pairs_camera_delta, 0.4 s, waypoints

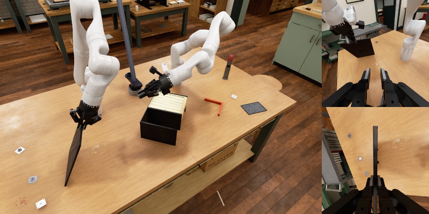R -336 78 872, -45 72 52, 87 22 45, 7. L -84 -65 971, -88 43 18, -10 -54 84, 24. Camera 932, 2 -75 -66

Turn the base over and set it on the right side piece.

R: position x=-13 y=-71 z=-45 rotation rx=+3.0 ry=+9.2 rz=-10.1 grip=-7 | L: position x=-70 y=+25 z=-24 rotation rx=+6.1 ry=-13.1 rz=+6.0 grip=-1
